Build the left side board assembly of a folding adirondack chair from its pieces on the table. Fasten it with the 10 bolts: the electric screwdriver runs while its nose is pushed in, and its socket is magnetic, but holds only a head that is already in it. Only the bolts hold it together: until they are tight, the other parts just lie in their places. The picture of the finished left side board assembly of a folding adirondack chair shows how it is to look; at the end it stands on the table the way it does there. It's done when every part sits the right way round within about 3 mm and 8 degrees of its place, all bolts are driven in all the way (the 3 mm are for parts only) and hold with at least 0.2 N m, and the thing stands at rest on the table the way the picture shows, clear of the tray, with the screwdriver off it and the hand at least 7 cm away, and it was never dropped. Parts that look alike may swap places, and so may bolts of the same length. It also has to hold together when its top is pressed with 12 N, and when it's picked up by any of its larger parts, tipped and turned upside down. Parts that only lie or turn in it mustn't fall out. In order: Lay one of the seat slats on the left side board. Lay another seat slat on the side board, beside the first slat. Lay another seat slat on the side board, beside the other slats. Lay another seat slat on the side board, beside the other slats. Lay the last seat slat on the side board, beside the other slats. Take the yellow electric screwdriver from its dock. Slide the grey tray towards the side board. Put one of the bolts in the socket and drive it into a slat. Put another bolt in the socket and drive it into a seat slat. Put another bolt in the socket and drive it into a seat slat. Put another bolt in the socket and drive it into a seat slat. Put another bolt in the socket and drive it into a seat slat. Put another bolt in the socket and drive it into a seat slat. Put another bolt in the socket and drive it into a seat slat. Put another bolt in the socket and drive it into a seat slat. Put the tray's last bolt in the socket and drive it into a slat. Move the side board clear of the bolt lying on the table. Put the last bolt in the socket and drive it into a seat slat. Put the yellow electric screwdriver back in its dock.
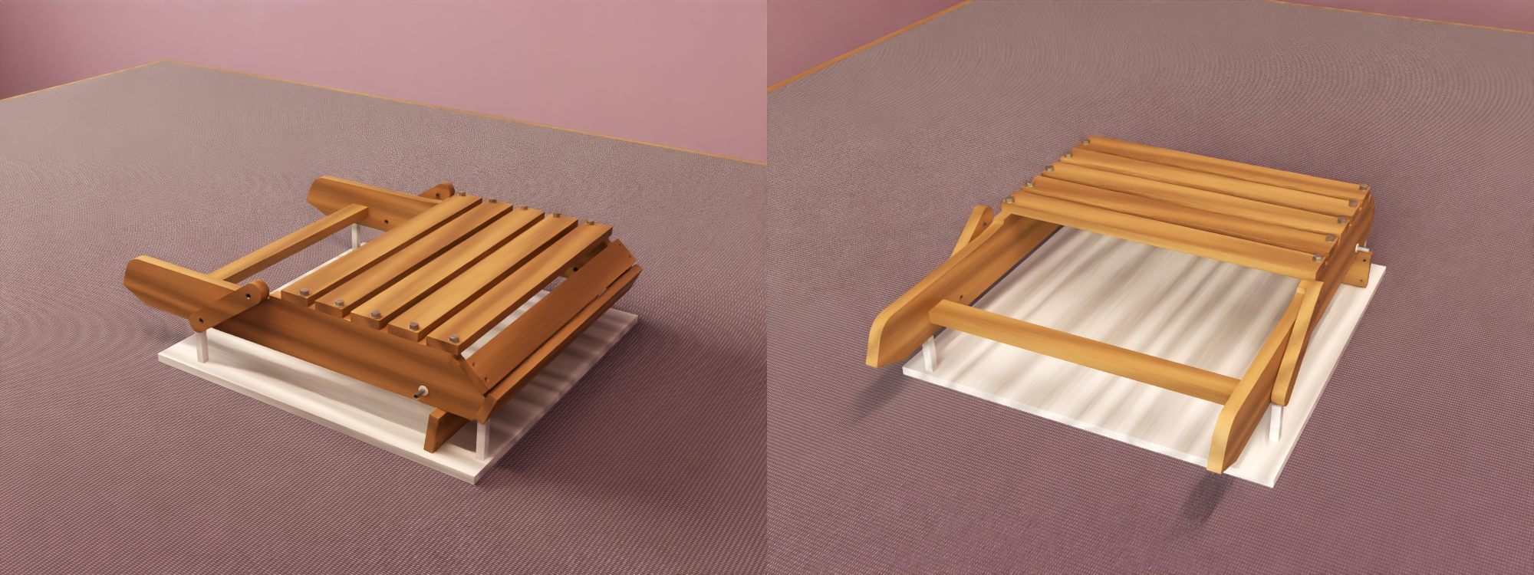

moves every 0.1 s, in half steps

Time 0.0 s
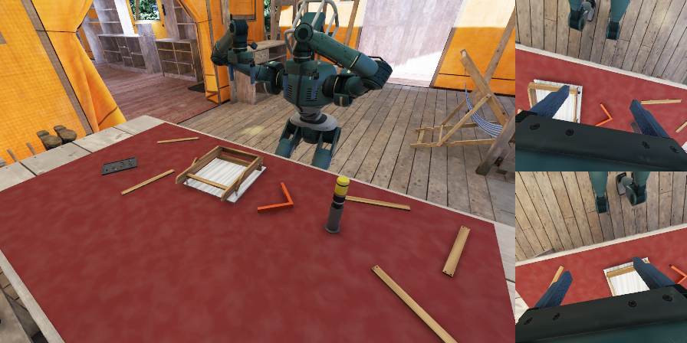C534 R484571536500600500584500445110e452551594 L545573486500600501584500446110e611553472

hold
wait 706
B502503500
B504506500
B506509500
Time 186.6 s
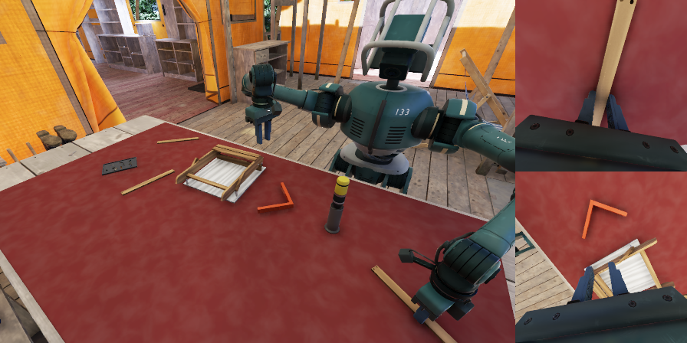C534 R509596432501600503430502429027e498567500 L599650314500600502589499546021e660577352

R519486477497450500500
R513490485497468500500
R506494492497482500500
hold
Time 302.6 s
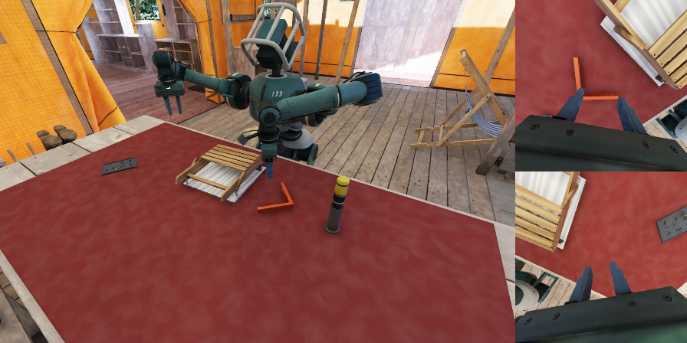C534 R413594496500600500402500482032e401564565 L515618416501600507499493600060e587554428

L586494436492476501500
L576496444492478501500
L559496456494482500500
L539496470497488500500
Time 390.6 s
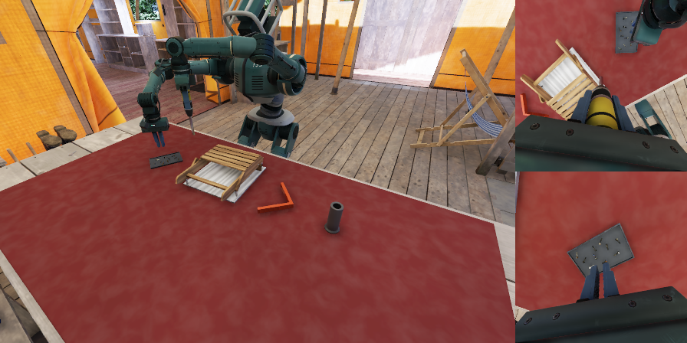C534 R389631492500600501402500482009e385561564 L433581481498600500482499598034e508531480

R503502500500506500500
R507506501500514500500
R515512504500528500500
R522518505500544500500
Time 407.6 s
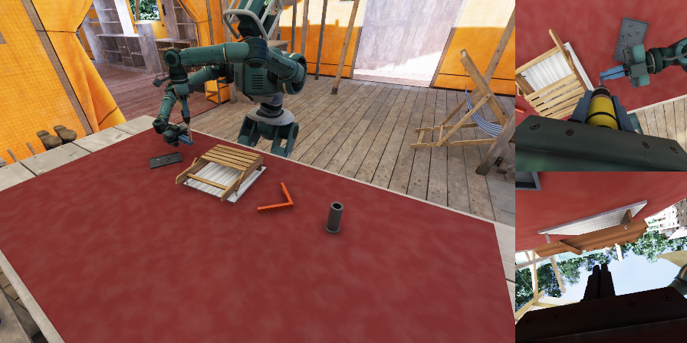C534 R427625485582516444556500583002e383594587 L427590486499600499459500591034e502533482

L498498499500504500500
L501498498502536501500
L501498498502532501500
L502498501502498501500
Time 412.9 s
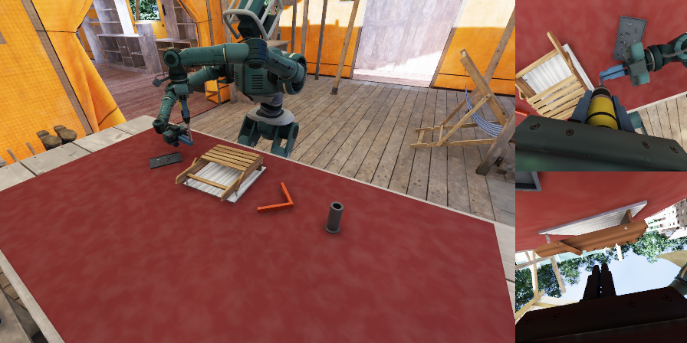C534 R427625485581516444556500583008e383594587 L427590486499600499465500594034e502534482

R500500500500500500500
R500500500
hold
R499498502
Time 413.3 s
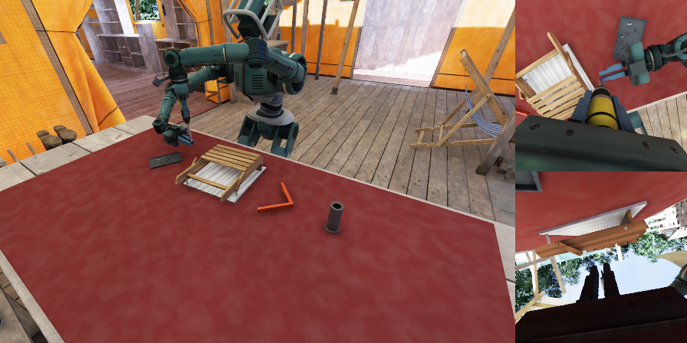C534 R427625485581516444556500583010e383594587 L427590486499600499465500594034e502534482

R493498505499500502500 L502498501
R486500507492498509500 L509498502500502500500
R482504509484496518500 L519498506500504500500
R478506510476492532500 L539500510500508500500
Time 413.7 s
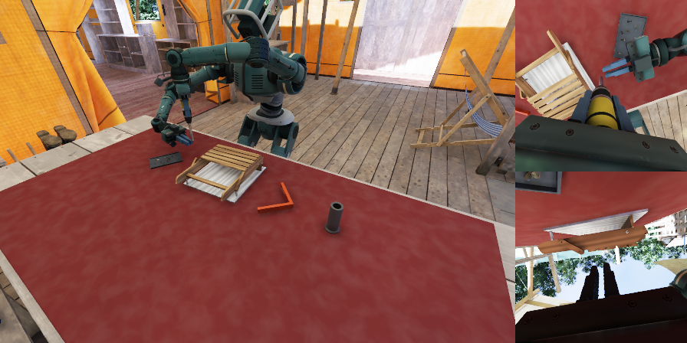C534 R424626486581520445554511583010e382593589 L430590486499600499467500594034e504533481

R478508510465488544500 L558502512500510500500
R479508509457482553500 L575502517501514498500e566478472
R480510504454478558500 L587502519501516498500
R479510503455474559500e493478499 L582504517501516498500
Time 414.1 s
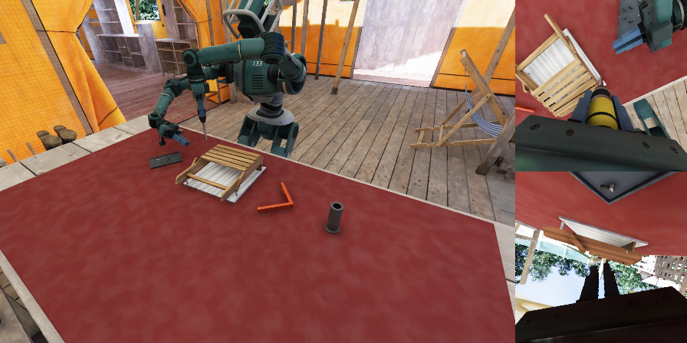C534 R420627488578534447530554579010e381591590 L446591490499600500476500597034e517529475

R480510504455472559500 L568510513501512498500
R479510506456470557500 L542514507501508498500
R479510506458468556500 L521514503
R480510504458462556500 L510512501500502500500
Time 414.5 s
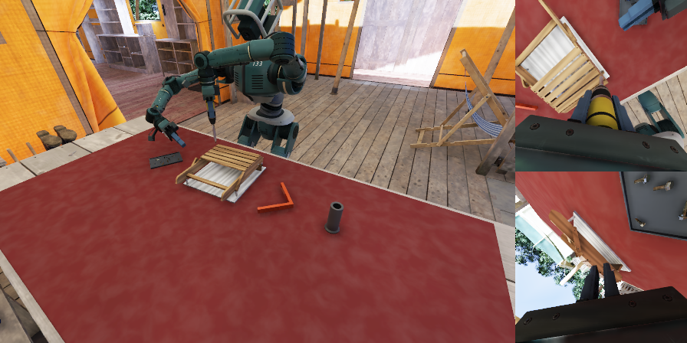C534 R416629489571550451485579560010e380588590 L453594491499600500481500598034e525529471

R480510504461458556500 L504508501
R479510506462458554500 L501504498
R478508507463456553500
R478510507464452551500 L500498500
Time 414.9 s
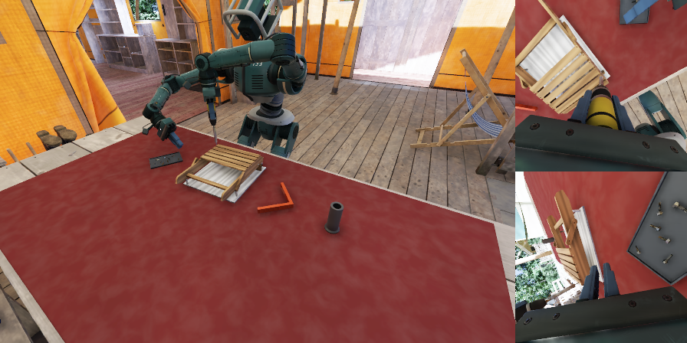C534 R411632491563564457440576526010e379586589 L454595491499600500482500598034e526530471

R479510506466448552500
R479512506467446551500
R479510506471444549500
R479508506474444546500
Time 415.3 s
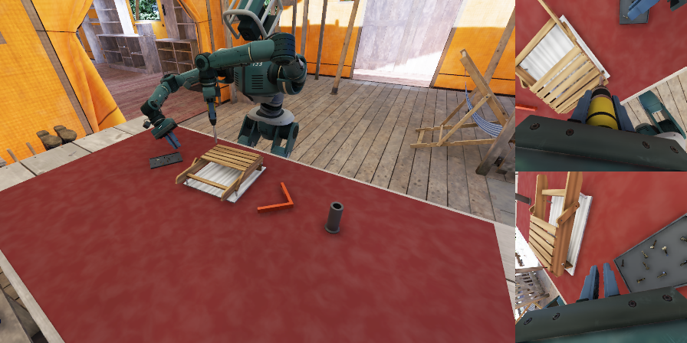C534 R407634492553577464415550482010e379584587 L454595491499600500482500598034e526530471

R479508506475442545500
R478510507477438543500
R478508507479434543500e500482484
R478508507481434541500
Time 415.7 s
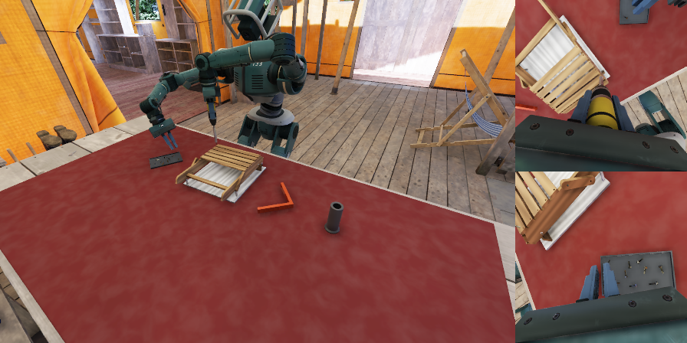C534 R402636494541587473423517438010e379581584 L454595491499600500482500598034e526530471

R479508506483434541500
R478508507486432538500
R478506507490428536500
R478506507493428533500
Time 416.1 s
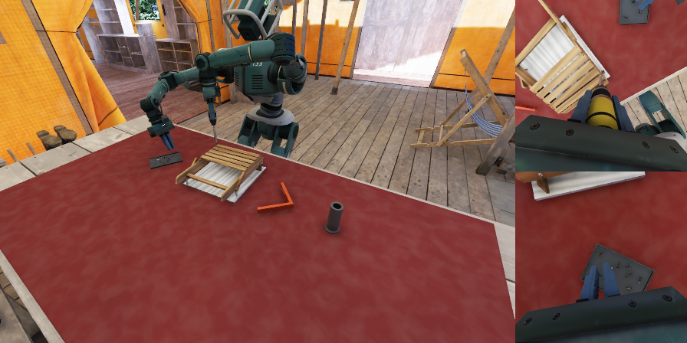C534 R397638496528594482462494408010e380579580 L454595491499600500482500598034e526530471

R478506507494428532500
R478506507497430531500
R478506507499430528500
R485504503500450518500
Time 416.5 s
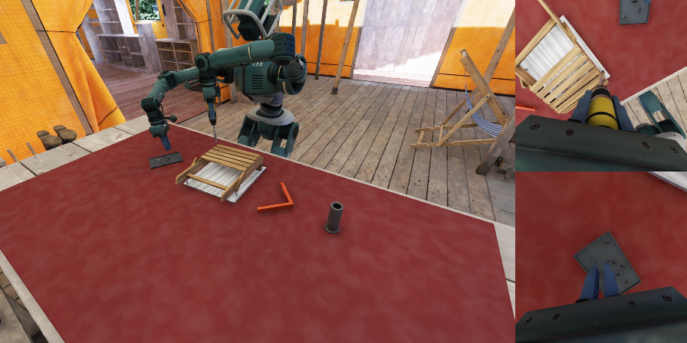C534 R393639497515599491512489401010e381577576 L454595491499600500482500598034e526530471

R493502502501478508500
R499500502
hold
hold
hold
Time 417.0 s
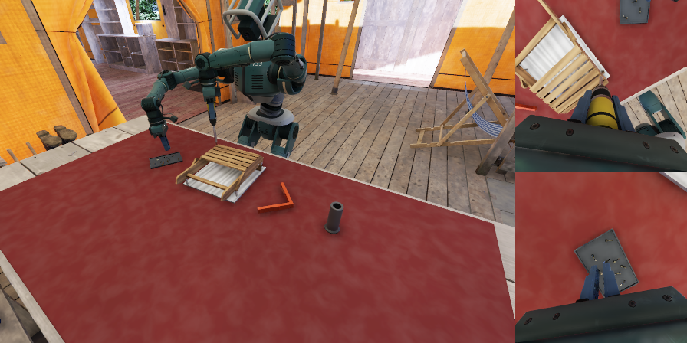C534 R392639497513599492517490402010e381577575 L454595491499600500482500598034e526530471

hold
R495502503500482506500
R485504505503452515500
R479510506504436520500
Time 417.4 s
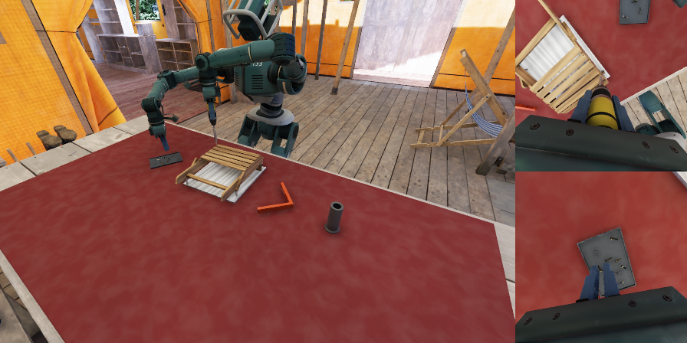C534 R390639498508600496538493408010e381576575 L454595491499600500482500598034e526530471

R483518504506442518500
R486524504505460512500
R493528502505476507500
R497526503503488503500
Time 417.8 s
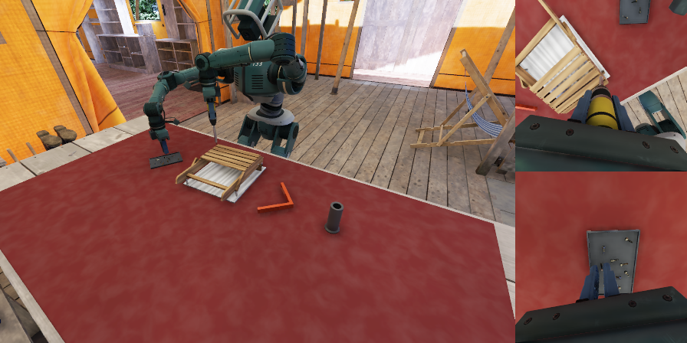C534 R388645498501600501561500421010e382577572 L454595491499600500482500598034e526530471

R499520502
R500512500
hold
R500500500
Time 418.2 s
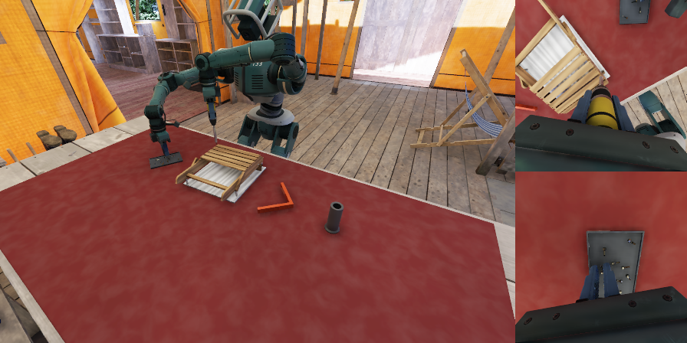C534 R388647498501600501562500422010e383578571 L454595491499600500482500598034e526530471

hold
hold
hold
hold
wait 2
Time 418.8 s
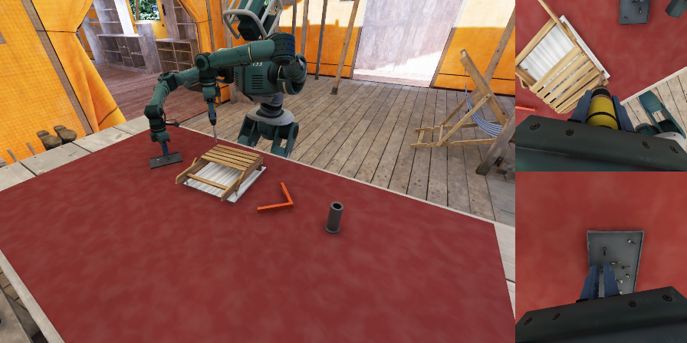C534 R387647498501600501562500422010e383578571 L454595491499600500482500598034e526530471

hold
hold
hold
hold
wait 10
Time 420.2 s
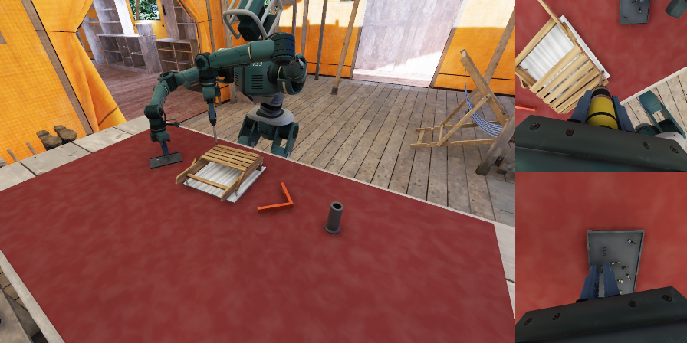C534 R387647498501600501562500422010e383578571 L454595491499600500482500598034e526530471

hold
hold
hold
hold
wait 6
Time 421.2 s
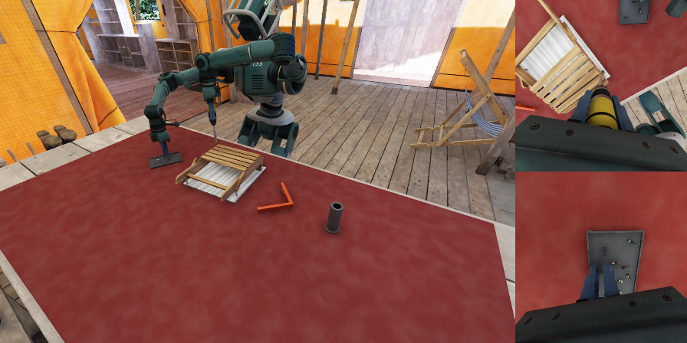C534 R387647498501600501562500422010e383578571 L454595491499600500482500598034e526530471

hold
hold
hold
hold
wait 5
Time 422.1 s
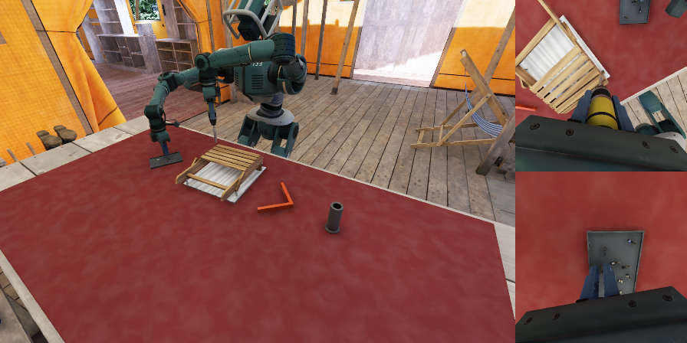C534 R387647498501600501562500422010e383578571 L454595491499600500482500598034e526530471

hold
hold
hold
hold
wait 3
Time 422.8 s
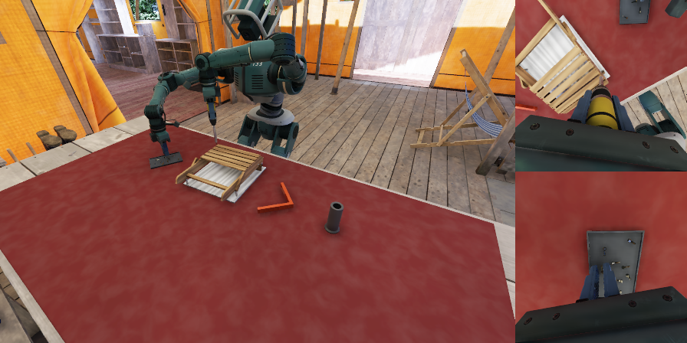C534 R387647498501600501562500422010e383578571 L454595491499600500482500598034e526530471

hold
hold
hold
hold
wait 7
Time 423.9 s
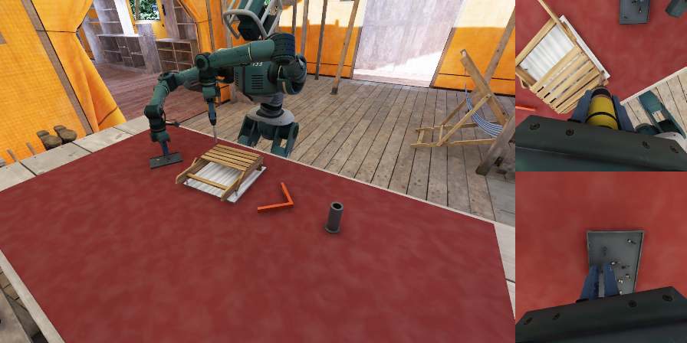C534 R387647498501600501562500422010e383578571 L454595491499600500482500598034e526530471

hold
hold
hold
hold
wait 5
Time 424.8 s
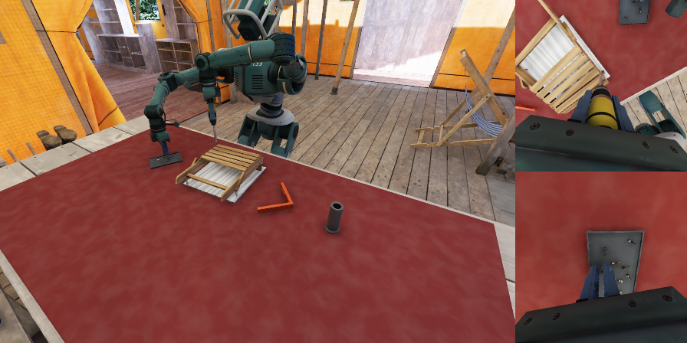C534 R387647498501600501562500422010e383578571 L454595491499600500482500598034e526530471

hold
hold
hold
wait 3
L500500500
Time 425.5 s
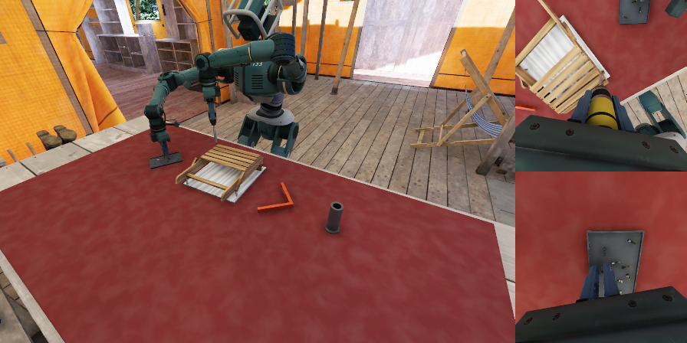C534 R387647498501600501562500422010e383578571 L454595491499600500482500598034e526530471

R500504500 L501502498
R500510500499498502500 L501504498
R500514500499496502500 L500504497
R500514500 L500504497
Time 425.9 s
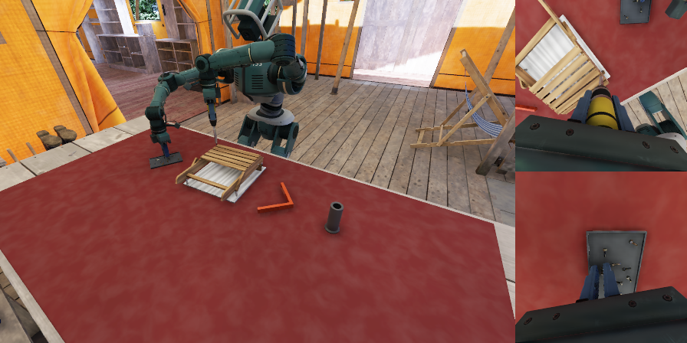C534 R387649498500600500563500423010e383579571 L454596490499600500482500598034e526530470

R500514500 L501502498
R500512500 L502500501
R502508501 L502500501
hold
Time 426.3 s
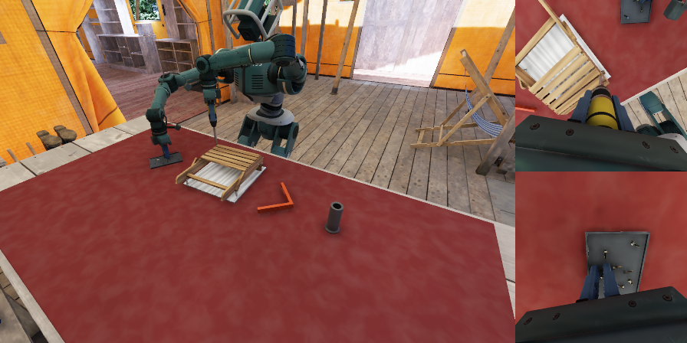C534 R388651498500600500563500423010e383580571 L454597490499600500482500598034e526531470

R500502500
hold
L499498502
L497498500
hold
L498498499
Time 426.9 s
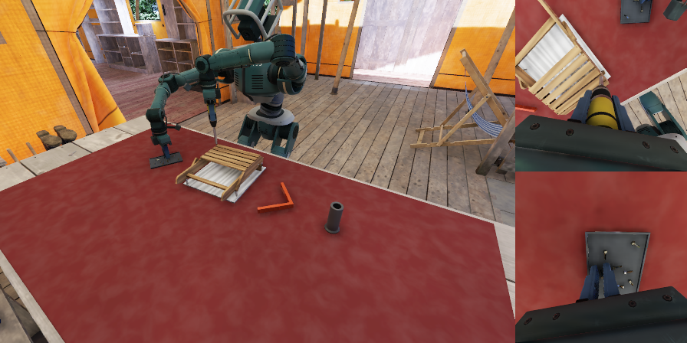C534 R388651498500600500563500423010e383580571 L454597490499600500482500598034e526531470

L500498497
L503498497
L503500500
L500500503
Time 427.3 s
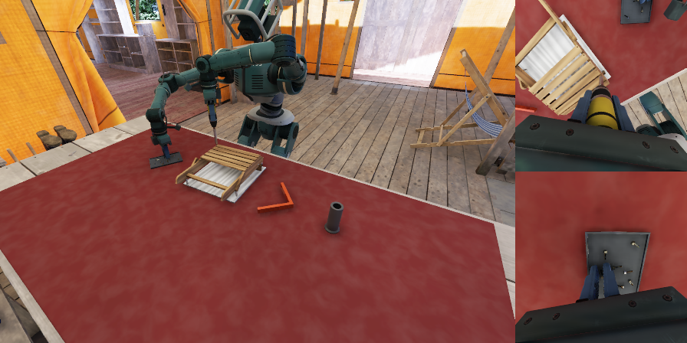C534 R388651498500600500563500423010e383580571 L454597490498600500482499598034e526531470

L499500502
L499502502
hold
L500500500
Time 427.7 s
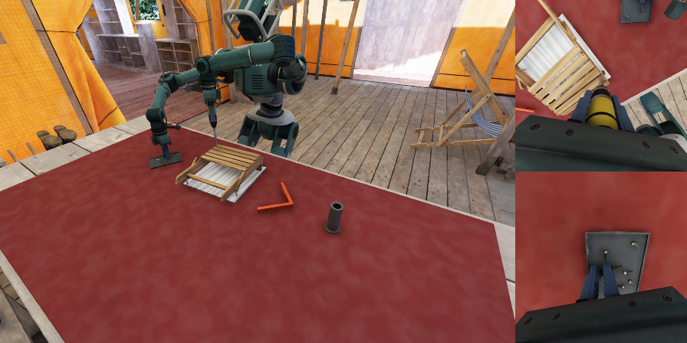C534 R388651498500600500563500423010e383580571 L454598490499600500482500598034e526531470

hold
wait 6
R500502500500500500497
R500500500500500500505
R500500500500500500505 L500500500
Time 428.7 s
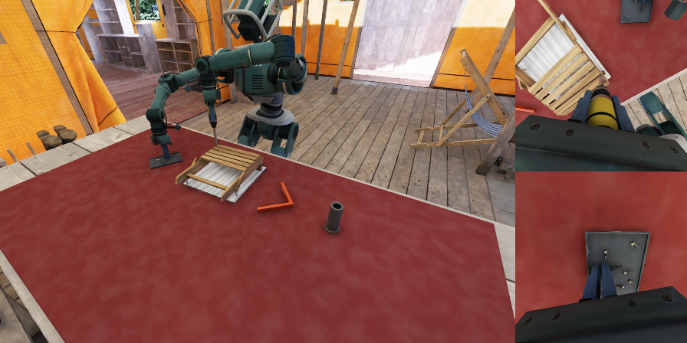C534 R388651498500600500563500423004e383580571 L454598490499600500482500598034e526531470

R500500500500500500505 L500504500
R500500500500500500505 L502508501
L502508501
L500508503
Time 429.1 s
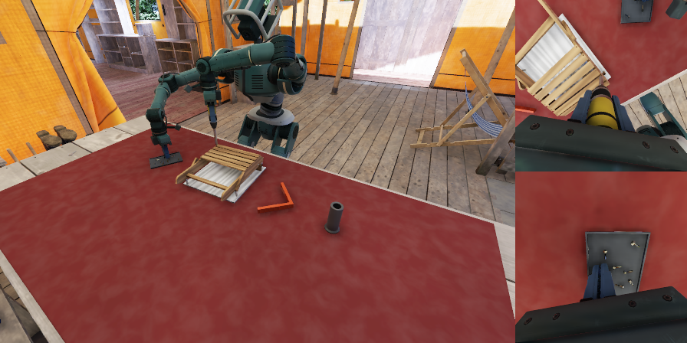C534 R387651498500600500563500423002e383580571 L454599490499600500482500598034e526531470

L500510500
L500510500
hold
hold
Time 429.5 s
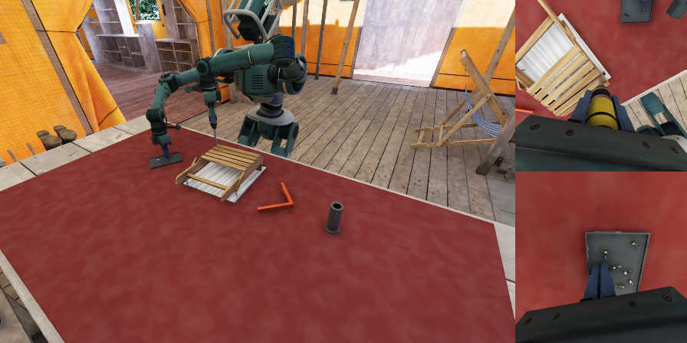C534 R388651498500600500563500423002e383580571 L454599490499600500482500598034e526532470

L500508500
hold
hold
hold
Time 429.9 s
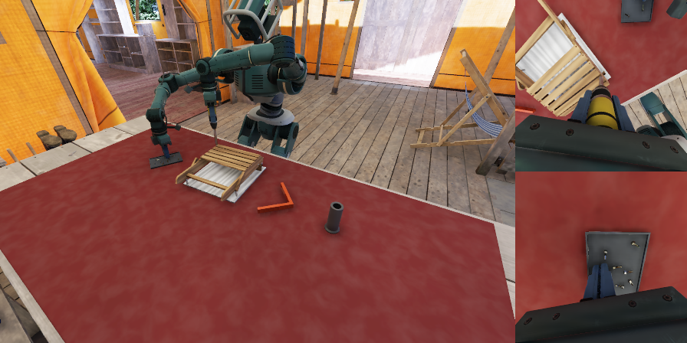C534 R388651498500600500563500423002e383580571 L454599490499600500482500598034e526532470

R500500500
hold
hold
hold
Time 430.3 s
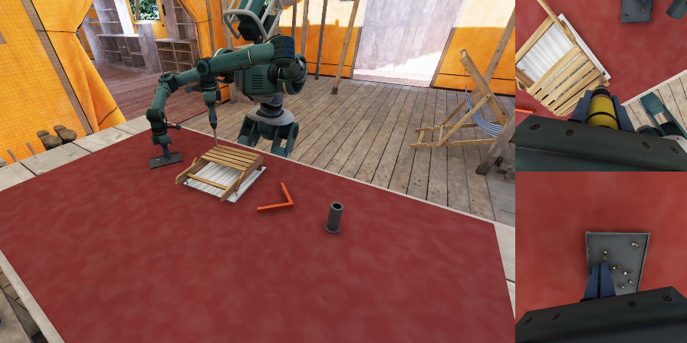C534 R388651499500600500563500423002e383580571 L454599490499600500482500598034e526532470

hold
hold
hold
hold
